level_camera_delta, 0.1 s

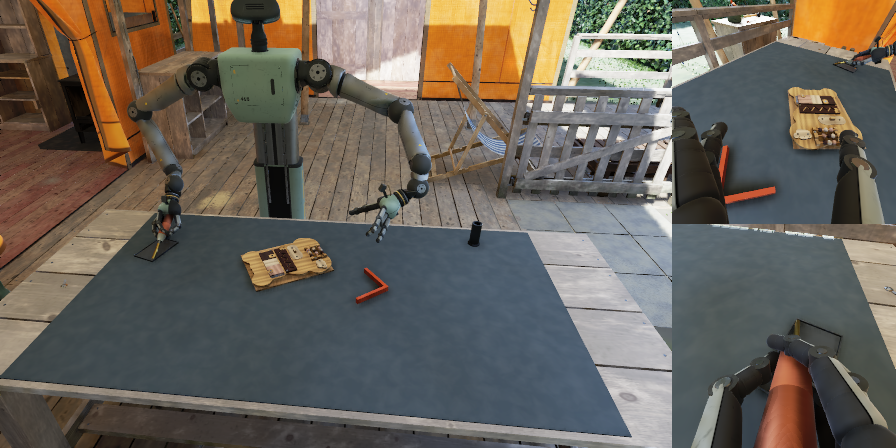R -693 929 1469, 1 55 -83, -99 -11 -8, 25, tips 0 -12 142, 23 -9 142, 0 31 148, -23 -2 145. L 86 767 1285, -86 42 -31, -34 -1 94, 126, tips 0 76 145, 23 -102 130, 0 -74 147, -23 -102 129. Base. Camera 987, 0 52 86, 100 0 0

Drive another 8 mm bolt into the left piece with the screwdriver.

R494498502501499500485t500525484i500498499m500468490r500496498 L500500501500500500500t500500500i500499498 B500500500
